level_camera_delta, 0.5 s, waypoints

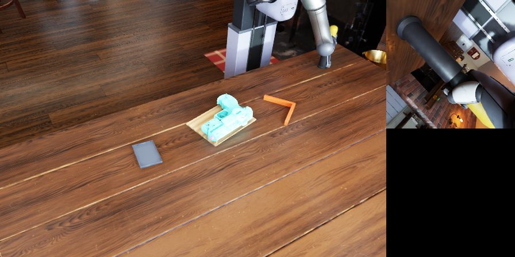R 671 747 1460, 89 13 44, -45 7 89, 0, tips 29 50 88, 16 29 69, 4 30 68, -8 26 64. Base. Camera 884, 1 67 74, 100 -1 0

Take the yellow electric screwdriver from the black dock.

R498501499502500500500t498514491i500507475m500506474r500509474 B500500500
